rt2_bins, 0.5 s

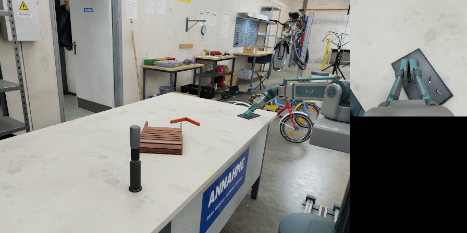R 584 -265 31, 51 50 -70, 71 -70 1, 6. Base. Camera 84 1434 540, 51 -80 -31, -83 -55 4

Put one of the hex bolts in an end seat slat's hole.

0 141 197 166 78 118 194 245 128 128 128
